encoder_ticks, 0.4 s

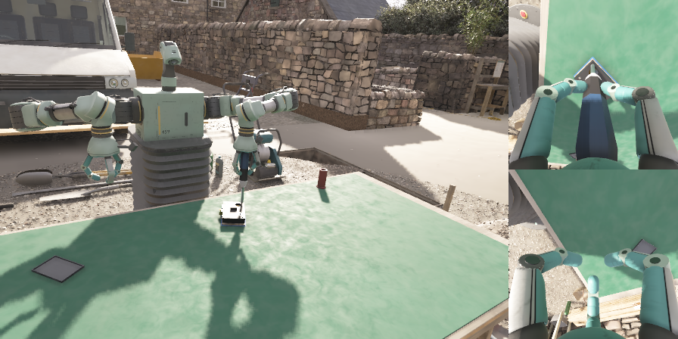R joints 98 63 -83 113 -126 127 -121, 427 -335 202, 0 0 -100, 61 -79 0, 36, tips 0 -26 133, 22 13 133, -22 13 133. L joints 107 40 -101 115 -110 100 92, 442 167 170, 2 0 -100, 65 76 1, 25, tips 0 21 144, 19 -7 143, -17 -12 144. Torso joints 282. Base. Camera 1522 -455 650, -80 49 -35, 50 86 7
3165,2760,1105,3331,613,3495,666,36,0,-26,133,22,13,133,-22,13,133,3267,2499,894,3357,793,3191,3090,25,0,21,144,19,-7,143,-17,-12,144,282,0,0,2048

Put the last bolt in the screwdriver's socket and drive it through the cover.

3166,2758,1104,3328,613,3496,665,36,0,-26,133,22,13,133,-22,13,133,3251,2499,885,3359,783,3180,3096,10,0,-5,129,-15,9,118,14,9,119,281,0,0,2048
